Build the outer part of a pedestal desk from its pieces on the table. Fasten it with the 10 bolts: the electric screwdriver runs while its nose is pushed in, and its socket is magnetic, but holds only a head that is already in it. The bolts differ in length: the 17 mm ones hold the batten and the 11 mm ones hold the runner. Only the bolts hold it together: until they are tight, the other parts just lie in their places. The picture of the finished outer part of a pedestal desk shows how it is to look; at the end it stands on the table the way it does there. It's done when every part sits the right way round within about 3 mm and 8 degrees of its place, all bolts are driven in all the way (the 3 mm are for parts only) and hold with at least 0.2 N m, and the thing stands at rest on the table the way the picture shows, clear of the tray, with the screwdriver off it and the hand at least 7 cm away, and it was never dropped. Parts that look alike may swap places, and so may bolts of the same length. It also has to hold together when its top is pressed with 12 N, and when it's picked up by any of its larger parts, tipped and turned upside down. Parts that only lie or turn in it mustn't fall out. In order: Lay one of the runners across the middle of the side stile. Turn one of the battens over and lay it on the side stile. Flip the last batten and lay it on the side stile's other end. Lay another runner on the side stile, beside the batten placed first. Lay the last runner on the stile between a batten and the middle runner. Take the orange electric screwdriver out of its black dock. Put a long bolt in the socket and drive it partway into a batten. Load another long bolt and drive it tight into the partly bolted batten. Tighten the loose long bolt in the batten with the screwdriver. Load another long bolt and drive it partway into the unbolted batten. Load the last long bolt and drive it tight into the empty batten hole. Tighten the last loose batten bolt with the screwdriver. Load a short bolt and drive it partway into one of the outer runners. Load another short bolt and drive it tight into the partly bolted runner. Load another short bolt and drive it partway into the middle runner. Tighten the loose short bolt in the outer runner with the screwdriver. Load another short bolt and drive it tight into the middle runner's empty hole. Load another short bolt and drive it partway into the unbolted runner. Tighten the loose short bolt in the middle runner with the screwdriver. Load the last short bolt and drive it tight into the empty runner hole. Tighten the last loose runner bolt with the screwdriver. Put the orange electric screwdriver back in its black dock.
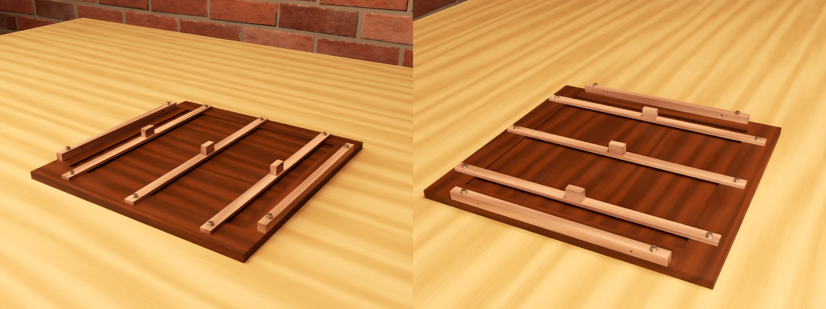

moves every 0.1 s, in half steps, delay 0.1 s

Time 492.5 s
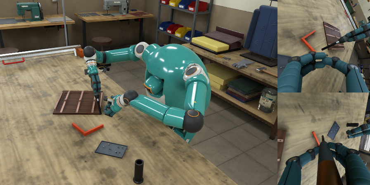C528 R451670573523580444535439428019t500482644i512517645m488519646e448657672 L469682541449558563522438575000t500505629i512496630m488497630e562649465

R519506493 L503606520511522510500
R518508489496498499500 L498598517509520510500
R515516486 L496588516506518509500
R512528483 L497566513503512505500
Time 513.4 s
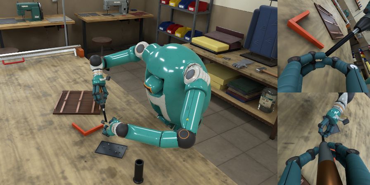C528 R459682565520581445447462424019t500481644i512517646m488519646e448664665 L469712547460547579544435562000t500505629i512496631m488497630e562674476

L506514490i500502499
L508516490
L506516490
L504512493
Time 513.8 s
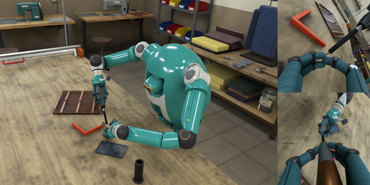C528 R459682565520581445447462424019t500481644i512517646m488519646e448664665 L470715545460547578544435562000t500505629i512496631m488497630e563675476

L501508496t500499500i500500499m500501500
Li500499500
L500502500
Lt500500499m500501499
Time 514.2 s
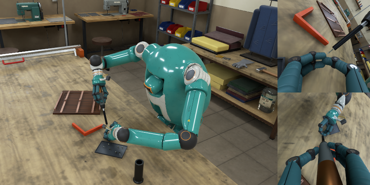C528 R459682565520581445447462424019t500481644i512517646m488519646e448664665 L470717544460547579544435562000t500505629i512496630m488496631e564676476

hold
hold
Lt500499500i500501500
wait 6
R500498502
R497492513 L505498488492502494500
R495486528504500501500 L512496474481506488500
R491484556509498504500e505480538 L521492453466512480500
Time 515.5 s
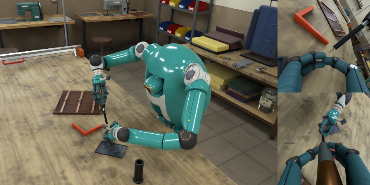C528 R459681566520581445447462424019t500481644i512517646m488519646e448664666 L471717543461550578543435563000t500505629i512497630m488496630e564675475

R487486580512498507500 L531492435451514471500
R487488596516498508500 L534492421440516468500t500501500i500498500m500499500
R487490604519496510500 L538496414435516469500t500503500i500496500m500497500e456406482
R487492604519496510500 L542496411433516471500t500507500i500493500m500493500
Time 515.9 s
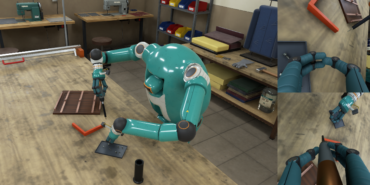C528 R456678582517587453450467420019t500481644i512517646m488519646e451657678 L478716529481579558539452578000t500505629i512497630m488496630e558657469

R487492604519496510500 L546494412430518476500t500504500i500495500m500496500
R487492606519496510500 L546494420431518480500t500505500i500495500m500495500
R490492608519496510500e553454571 L544492427436516485500
R489490606519496510500 L532492445452512491500
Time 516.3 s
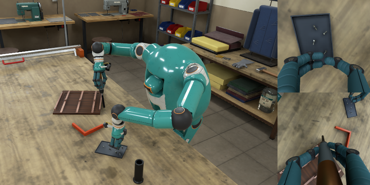C528 R453677609510594468455475414019t500482644i512517646m488519646e462643700 L489716507503600507545492589004t500511629i512490630m488490630e551640467

R489490604519498510500 L518494465470508495500
R489490606519498510500 L508500484484504496500
R488490608519498510500e559494547 L503500495
R485488607519498510500e564474548 L500500500
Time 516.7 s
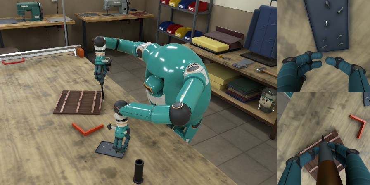C528 R450675632503598480458483411019t500482644i512517646m488519646e475642711 L493715500506599487549508587007t500513629i512489630m488489630e549638467

R484488603521496511500e560474541
R485494588517498510500e554474534
R490510568514498507500e546480528 Le498504499
R492512543509498504500e529488516
